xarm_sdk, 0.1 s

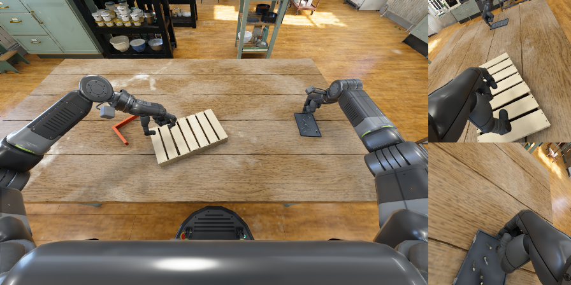R 624 -466 779, -12 2 -99, 98 -15 -12, 0, tips 21 44 81, 15 64 128, 6 43 74, -10 40 66, -22 39 59. L 424 192 889, -21 -12 -97, -43 90 -2, 29, tips 17 -16 107, 16 -78 108, 6 -44 74, -10 -40 66, -21 -39 60. Base. Head 0 53. Camera 107 1 1321, 53 0 -85, 0 -100 0
right.set_servo_cartesian([624.5, -466.0, 779.1, -172.8, -0.2, 81.3])
right.set_gripper_position(0)
right.move_thumb(20.9, 43.7, 80.5)
right.move_index(14.6, 64.2, 128.1)
right.move_middle(6.2, 43.3, 74.1)
right.move_ring(-9.7, 39.8, 65.8)
right.move_little(-22.0, 38.9, 59.5)
left.set_servo_cartesian([423.6, 191.9, 888.7, -178.7, -13.7, -155.0])
left.set_gripper_position(259)
left.move_thumb(16.5, -16.3, 106.8)
left.move_index(16.2, -77.5, 107.6)
left.move_middle(6.1, -43.6, 74.3)
left.move_ring(-9.8, -40.5, 66.3)
left.move_little(-21.1, -39.0, 59.6)
base.move(0.0, 0.0, 0.0)
head.move(0.1, 53.3)

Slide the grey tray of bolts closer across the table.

right.set_servo_cartesian([605.1, -468.2, 772.8, -171.3, 0.2, 81.1])
right.move_thumb(20.9, 44.7, 81.4)
right.move_index(18.6, 39.2, 121.1)
right.move_middle(6.2, 43.3, 74.2)
right.move_ring(-9.7, 40.3, 65.5)
right.move_little(-21.1, 39.4, 59.2)
left.set_servo_cartesian([423.2, 191.6, 889.1, -178.7, -13.7, -155.0])
left.move_thumb(16.4, -16.2, 106.7)
left.move_index(16.3, -77.7, 107.6)
left.move_middle(6.1, -43.5, 73.9)
left.move_ring(-9.8, -40.5, 65.6)
left.move_little(-20.6, -39.1, 59.1)
